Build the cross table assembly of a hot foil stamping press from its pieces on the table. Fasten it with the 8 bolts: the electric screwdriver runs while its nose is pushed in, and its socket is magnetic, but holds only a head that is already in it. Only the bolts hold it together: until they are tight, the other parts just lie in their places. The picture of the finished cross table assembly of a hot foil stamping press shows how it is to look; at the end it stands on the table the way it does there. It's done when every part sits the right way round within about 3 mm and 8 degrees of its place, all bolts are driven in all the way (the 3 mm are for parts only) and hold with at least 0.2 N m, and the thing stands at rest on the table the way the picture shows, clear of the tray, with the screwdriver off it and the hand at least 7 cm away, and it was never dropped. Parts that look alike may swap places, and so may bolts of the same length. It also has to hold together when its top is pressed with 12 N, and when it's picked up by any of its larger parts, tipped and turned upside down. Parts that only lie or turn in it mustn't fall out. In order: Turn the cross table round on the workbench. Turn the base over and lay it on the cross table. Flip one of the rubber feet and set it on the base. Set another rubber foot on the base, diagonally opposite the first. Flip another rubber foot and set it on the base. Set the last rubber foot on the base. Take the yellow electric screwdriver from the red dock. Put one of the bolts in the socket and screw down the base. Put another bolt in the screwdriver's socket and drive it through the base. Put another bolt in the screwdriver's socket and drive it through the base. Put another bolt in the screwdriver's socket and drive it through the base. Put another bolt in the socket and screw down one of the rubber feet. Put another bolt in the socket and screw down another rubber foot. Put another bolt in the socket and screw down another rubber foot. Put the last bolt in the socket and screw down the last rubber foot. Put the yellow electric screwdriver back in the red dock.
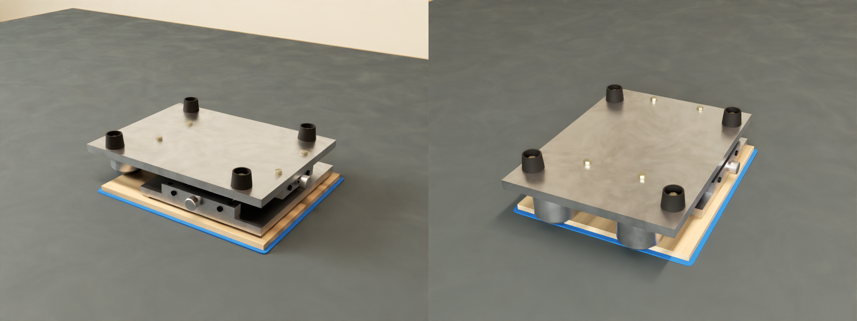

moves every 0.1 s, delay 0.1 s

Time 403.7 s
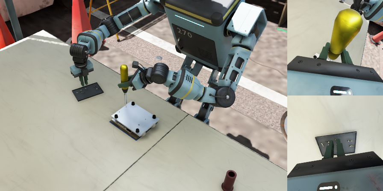C542 R418779577500600500583500556011e451730646 L472739532420551532537500593035e588742511

L500503500
L500504500
L500503500
L501503500
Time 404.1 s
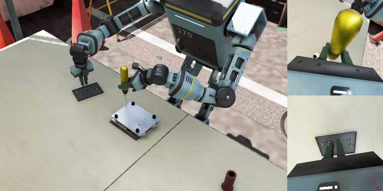C542 R418779577500600500583500556011e451730646 L472741532420551532537500593035e588742512

L502505499
L501506499500500499500
L500506499
hold
